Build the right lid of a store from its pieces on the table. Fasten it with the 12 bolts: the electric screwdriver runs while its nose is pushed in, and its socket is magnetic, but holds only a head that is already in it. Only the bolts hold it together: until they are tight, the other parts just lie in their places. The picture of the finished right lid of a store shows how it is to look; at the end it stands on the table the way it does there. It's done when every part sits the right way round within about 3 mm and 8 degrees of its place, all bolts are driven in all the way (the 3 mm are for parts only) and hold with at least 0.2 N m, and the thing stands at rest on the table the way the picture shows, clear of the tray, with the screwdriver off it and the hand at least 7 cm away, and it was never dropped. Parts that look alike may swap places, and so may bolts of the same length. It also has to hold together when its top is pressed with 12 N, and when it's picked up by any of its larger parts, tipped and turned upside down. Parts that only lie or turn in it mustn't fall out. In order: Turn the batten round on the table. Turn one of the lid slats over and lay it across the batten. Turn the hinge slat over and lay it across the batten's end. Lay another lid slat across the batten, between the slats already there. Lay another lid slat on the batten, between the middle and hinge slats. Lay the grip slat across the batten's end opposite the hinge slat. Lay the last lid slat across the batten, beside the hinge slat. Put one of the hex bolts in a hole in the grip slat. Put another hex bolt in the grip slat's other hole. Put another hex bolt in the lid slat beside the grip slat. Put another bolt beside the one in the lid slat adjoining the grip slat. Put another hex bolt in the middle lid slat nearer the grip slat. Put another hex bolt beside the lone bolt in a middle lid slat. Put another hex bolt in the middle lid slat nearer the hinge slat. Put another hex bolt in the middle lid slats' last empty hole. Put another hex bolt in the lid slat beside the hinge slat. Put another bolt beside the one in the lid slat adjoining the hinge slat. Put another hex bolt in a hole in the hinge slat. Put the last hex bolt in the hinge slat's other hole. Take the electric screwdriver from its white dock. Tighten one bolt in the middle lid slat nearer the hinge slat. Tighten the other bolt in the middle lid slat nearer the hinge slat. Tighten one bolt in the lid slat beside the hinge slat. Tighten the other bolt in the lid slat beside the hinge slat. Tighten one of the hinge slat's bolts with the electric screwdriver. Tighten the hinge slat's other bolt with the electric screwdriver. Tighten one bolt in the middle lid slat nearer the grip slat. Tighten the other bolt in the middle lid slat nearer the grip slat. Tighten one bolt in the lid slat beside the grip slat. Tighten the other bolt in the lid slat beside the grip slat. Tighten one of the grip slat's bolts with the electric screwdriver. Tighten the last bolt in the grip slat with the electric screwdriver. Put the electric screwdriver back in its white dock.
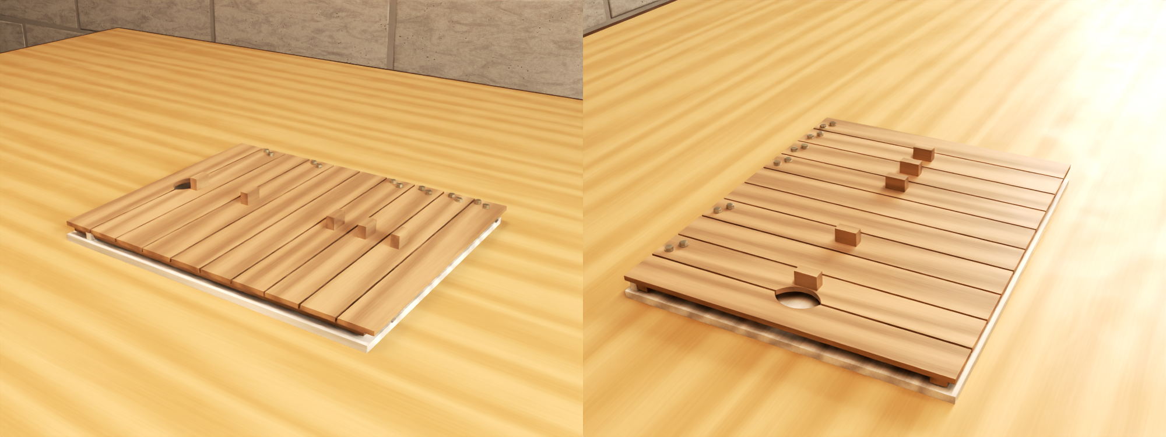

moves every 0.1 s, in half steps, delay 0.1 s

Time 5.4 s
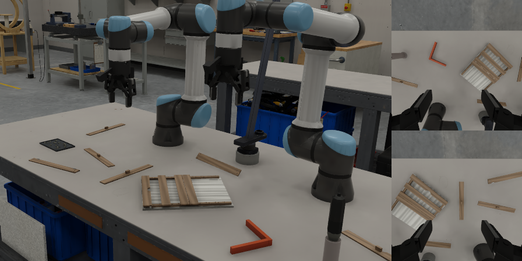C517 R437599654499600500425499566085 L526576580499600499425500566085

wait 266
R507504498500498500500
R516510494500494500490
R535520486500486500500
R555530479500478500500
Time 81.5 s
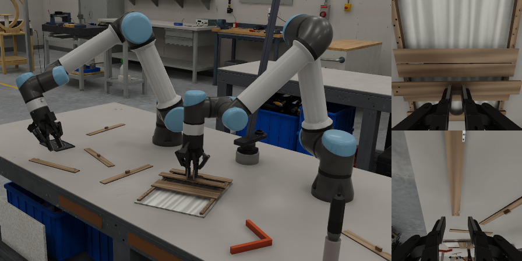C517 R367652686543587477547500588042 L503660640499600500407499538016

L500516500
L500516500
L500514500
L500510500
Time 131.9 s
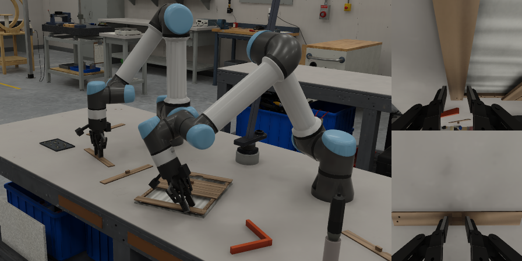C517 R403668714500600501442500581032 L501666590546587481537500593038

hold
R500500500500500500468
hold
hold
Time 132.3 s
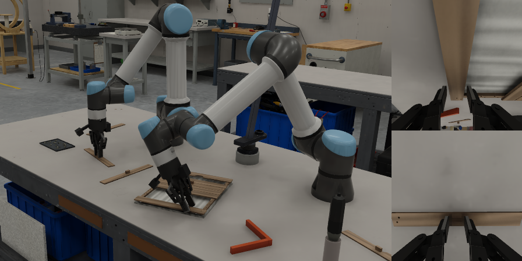C517 R403668714500600501442500581018 L501666590546587481537500593038

hold
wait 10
R500498500
R500492500 L500492500
R500480500 L500480500
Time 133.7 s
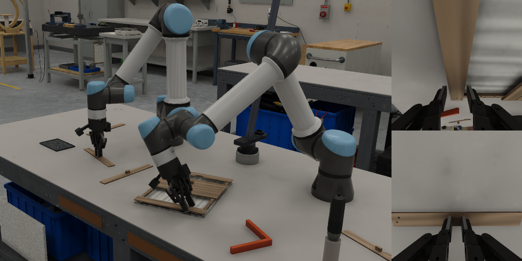C517 R403668714500600501442500581016 L501666590546587481537500593038

R502464499500498500500 L504464499
R508450494 L514452495502498501494
R519448482500496500500 L530452489503492503500
R531452467500494500500 L550460482505488505500
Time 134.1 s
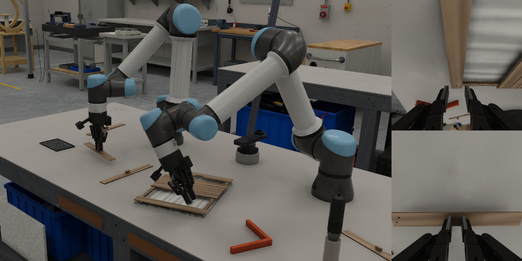C517 R405658712500600500440500580016 L505656589546587483535500594032

R548464450501492498500 L571472475507484506500
R560476437501490498500 L584482472509482506500
R566482430500488500500 L590488470508480508500
R568486431498488499500 L590490470506480508500
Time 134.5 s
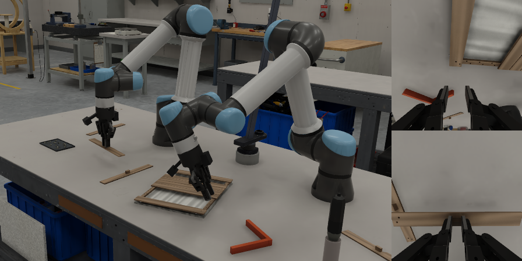C517 R417652700499600501435499576016 L522652583542591494523496597032

R570488429498488499500 L591490466506480510500
R570490429499488498500 L589492467506482510500
R570490429499488498500 L591492468504482509500
R568492429499488498500 L590492470502480509500
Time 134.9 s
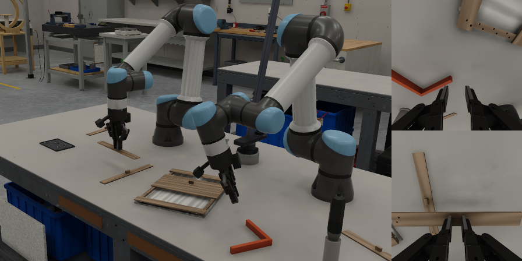C517 R430650686499600501429499570016 L539650577536593502511493599032

R568494429498488499500 L590492470502480509500
R568496431498488499500 L587494469502482509500
R568496431498488499500 L589496467502482509500
R568498429498488499500 L590498465499482510500
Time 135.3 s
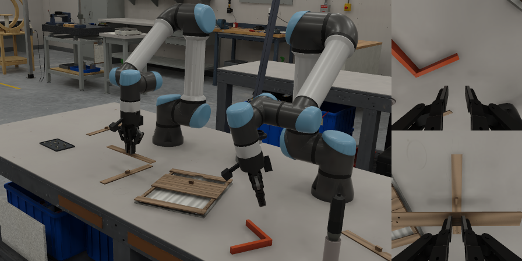C517 R447648669499600501422498563016 L562649569527596509495492600032

R568500431499488498500 L589500467497484510500
R566500430499488498500 L589500467498484508500
R567502426498488499500 L591502468498482508500
R566504428498488499500 L589504467496482507500
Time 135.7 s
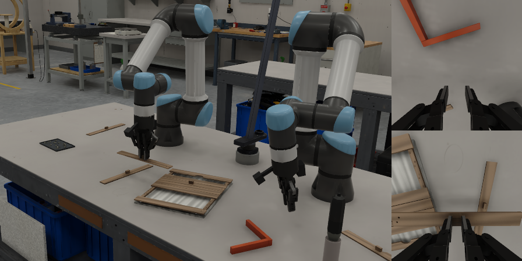C517 R460648655499600501417499556016 L579649562519598511484492598032

R568506429498488499500 L591504466496482507500
R568506431498488499500 L590504465494484507500
R568508431498488499500 L590508465494484507500
R568510429501488498500 L590508465494484507500
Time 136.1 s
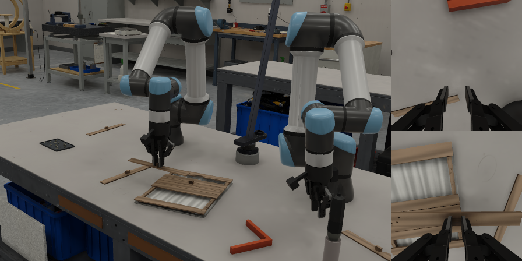C517 R476649638498600501412498547016 L602650554510599510470493595032

R566512430499488498500 L590510465492484506500
R566512430498488499500 L590510465493484504500
R557518438498490499500 L590512465493484504500
R546524452498492499500 L589514467491484504500
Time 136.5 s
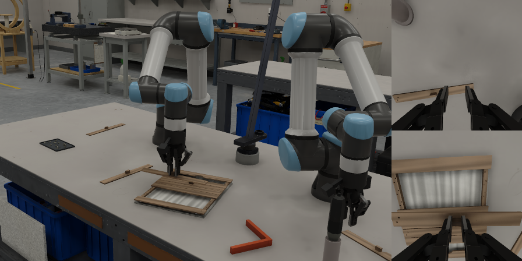C517 R490652623498600501408498540016 L621653547503600506459496591032

R529530468498494499500 L585514468491484504500
R514532485 L578512471491486502500
R503526495 L559510478494490500500
R501518498 L537506485496494499500
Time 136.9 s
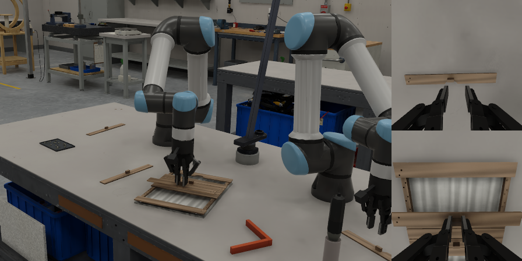C517 R495658619499600500407499537016 L638655541500600501450500587032

R500510500 L518502492496496499500
hold
hold
L498500499
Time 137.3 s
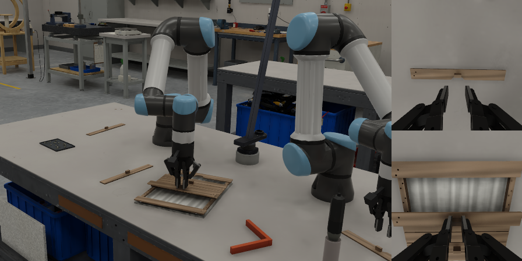C517 R495660618499600500407499537016 L640656540500600499449501586032

hold
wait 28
R500502500
R500506500
R499510498501500498500
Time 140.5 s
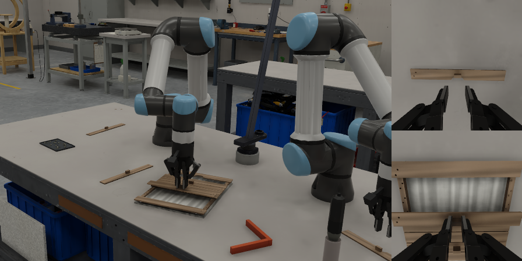C517 R495660619499600500407499537016 L640656540500600499449501586032

R499514498
R498516499
R500514500
R500510500
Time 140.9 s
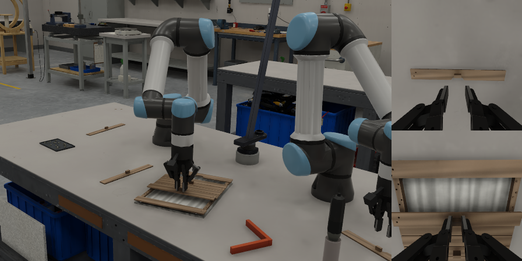C517 R494663618500600500407499537016 L640656540500600499449501586032

R500506500
R500504500
R500504500
hold
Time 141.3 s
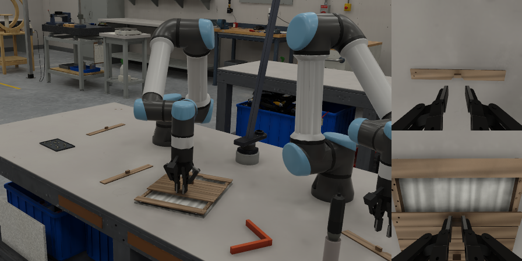C517 R494664618499600500407499538016 L640656540500600499449501586032

R500500500501500498500
hold
hold
hold
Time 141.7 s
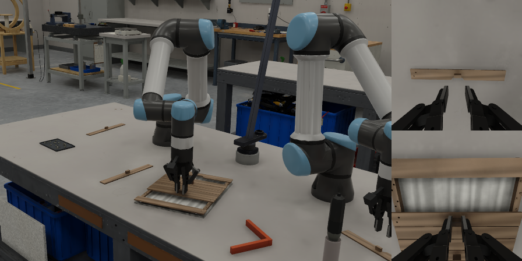C517 R494664618500600501407500538016 L640656540500600499449501586032

hold
hold
hold
hold
hold
hold
hold
hold
hold
hold
R500502500
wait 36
R500500500500500500514
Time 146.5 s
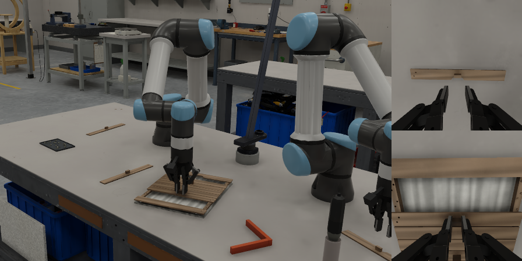C517 R494665618500600501407500538016 L640656540500600499449501586032

R500500500500500500511
hold
R500494500
R500482500
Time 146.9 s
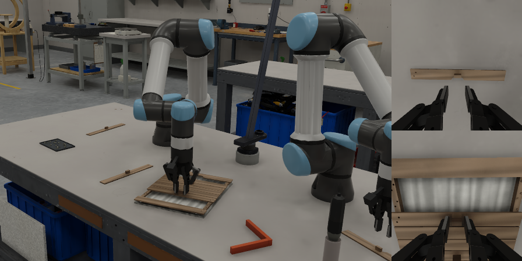C517 R494665618500600501407500538027 L640656540500600499449501586032

R497464503
R493450511500502500504
R484448529500508500500
R474456551500514500500
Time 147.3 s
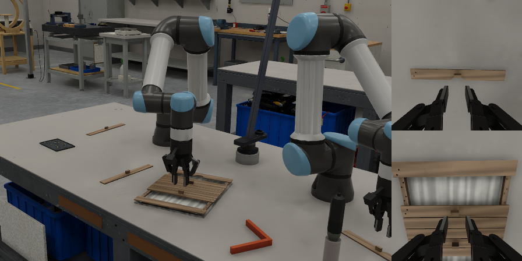C517 R493655621500600500408500540032 L640656540500600499449501586032

R465464570500518500500
R458470582500522500500
R455476587502524501500
R456478590502524501500
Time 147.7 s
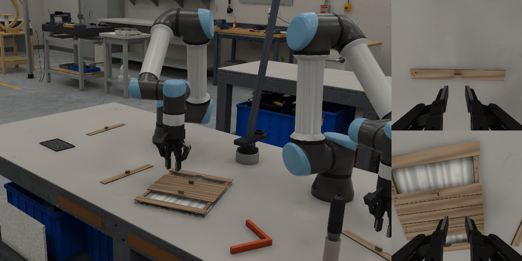C517 R484648638500600499416501554031 L640656540500600499449501586032

R456482592502524501500
R456484590502522501500
R456484590502522501500
R456484590502524501500
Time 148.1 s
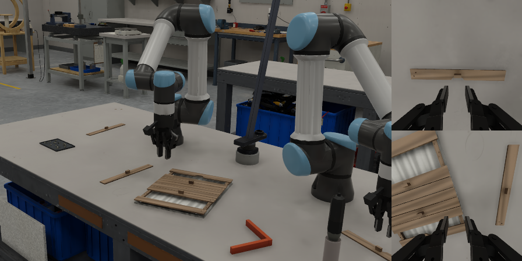C517 R476645656500600499425501566031 L640656540500600499449501586032

R454486589502524501500
R454486589502524501500
R456488592504524501500
R456490592504524501500
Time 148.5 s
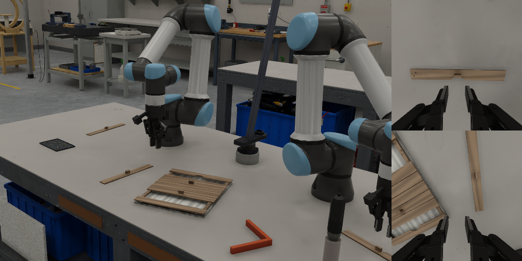C517 R466642675501600499438501578032 L640656540500600499449501586032

R454490591502524501500
R452492589501524502500
R452494589503524503500
R452496589504524501500
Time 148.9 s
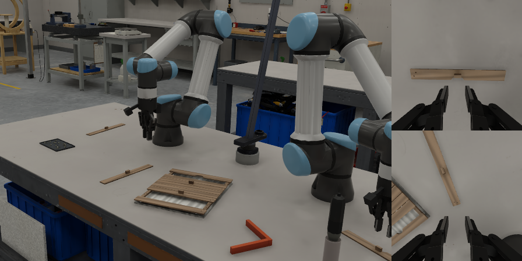C517 R455640698500600499455501589032 L640656540500600499449501586032

R452498589502524501500
R452498589502524501500
R454498589504524501500
R454498591504524501500
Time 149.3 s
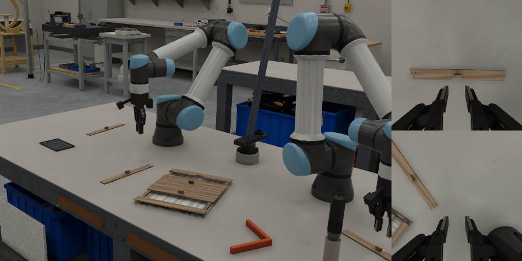C517 R446640715500600499469501595031 L640656540500600499449501586032

R454502589502524501500
R452504591502524501500
R452504591502524501500
R452504591502522501500
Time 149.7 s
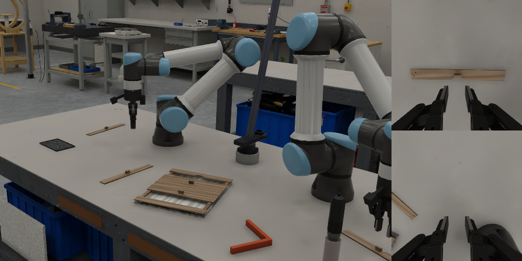C517 R436641736500600499489501599032 L640656540500600499449501586032

R453506593504524501500
R453508593504524501500
R453510593502524501500
R453512593502524501500
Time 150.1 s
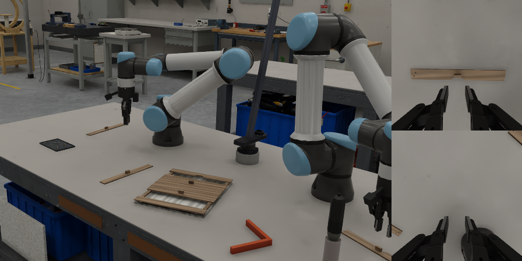C517 R427642754500600500504500600031 L640656540500600499449501586032

R453512593502524499500
R454512591502522501500
R453514593502524501500
R453516593504524501500
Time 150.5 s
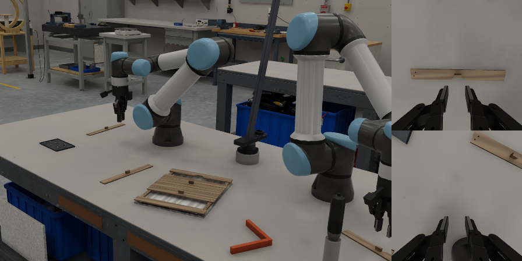C517 R417645774501600499522500598032 L640656540500600499449501586032

R451520593504524501500
R451520593503524503500
R453522593501524502500
R453524593501524502500
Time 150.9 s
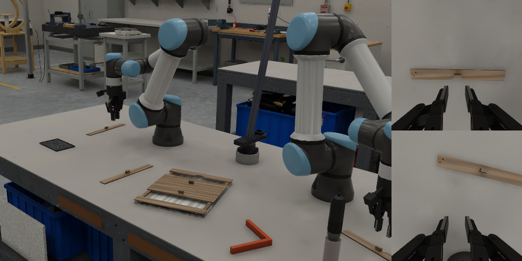C517 R406650796501600500541500591031 L640656540500600499449501586032

R454524589504522501500
R458522584504520501500
R466518566501516502500
R476514545501512502500
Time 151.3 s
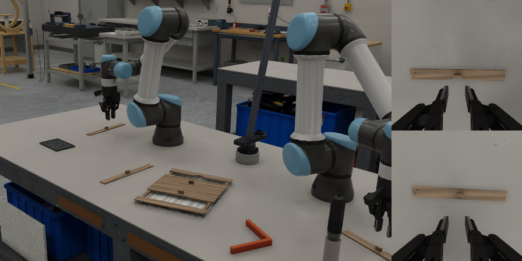C517 R398655813501600500554500584032 L640656540500600499449501586032

R487506526
R495502511
hold
hold
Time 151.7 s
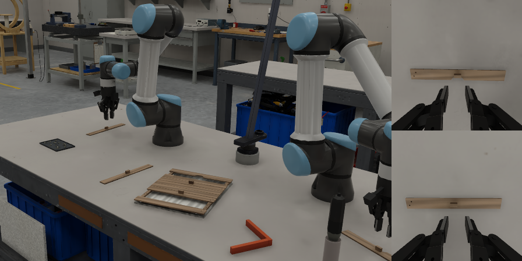C517 R396655816500600501556499583032 L640656540500600499449501586032

hold
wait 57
R496506499
R494512500500502500500
R489522501
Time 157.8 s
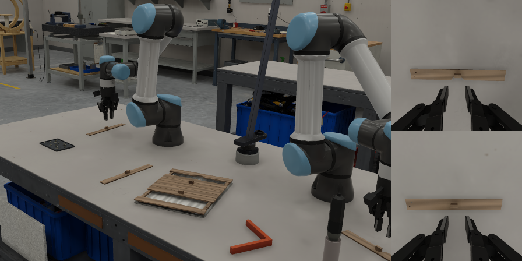C517 R396656816500600501556499583031 L640656540500600499449501586032

R485530502
R485538500
R488538499
R494532498
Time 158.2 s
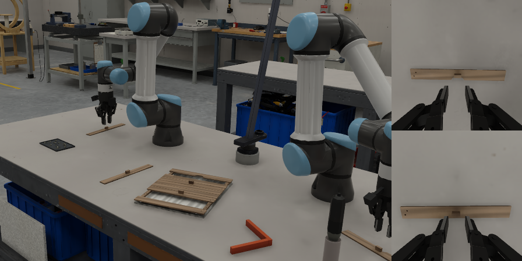C517 R392664816501600501557499582032 L640656540500600499449501586032

R498524499
R500514500
R500506500
R499502502
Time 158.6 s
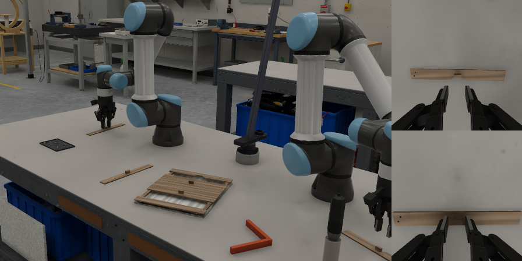C517 R392668816500600501557499582032 L640656540500600499449501586032

R499500502498500499500
R500500500
hold
R500500500500500500468
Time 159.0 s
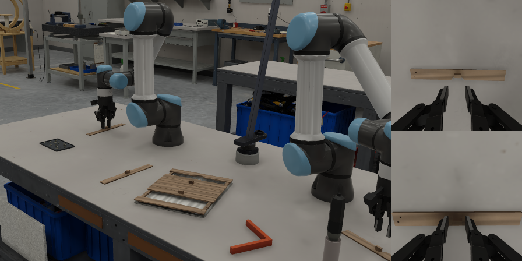C517 R392668816500600500557500582032 L640656540500600499449501586032

hold
hold
hold
hold
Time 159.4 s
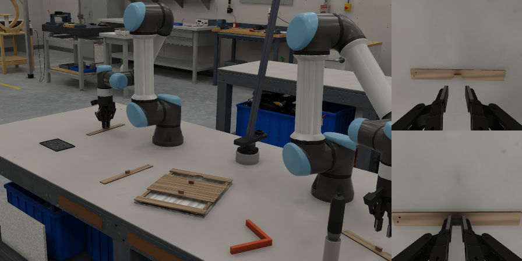C517 R392668816500600500557500582016 L640656540500600499449501586032

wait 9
R500494500
R500484500
R501468498
R504452493500498500500
R511448480500494500500
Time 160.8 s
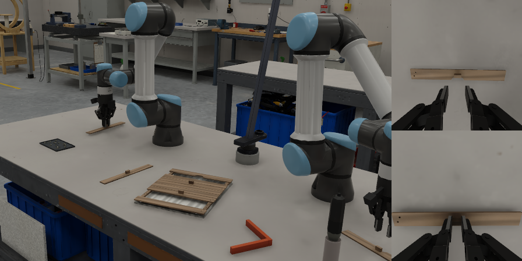C517 R392664816500600500557500582016 L640655540500600499449501586032

R519454459500490500500
R529466437500486500500
R539478419501480498500
R543488412499478498500
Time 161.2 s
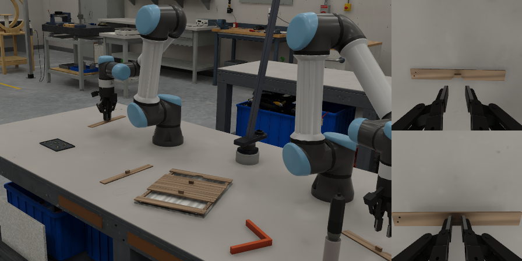C517 R397654806499600501549500587016 L640656540501600499449501586032

R544490410499478498500
R544490410499476498500
R546490411498476499500
R546492411498476499500
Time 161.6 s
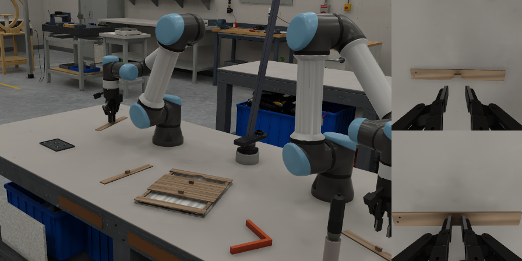C517 R406652789500600501536499593016 L640656540501600499449501586032

R544492410499478498500
R544492410499478498500
R544492410499476498500
R545494406496476499500
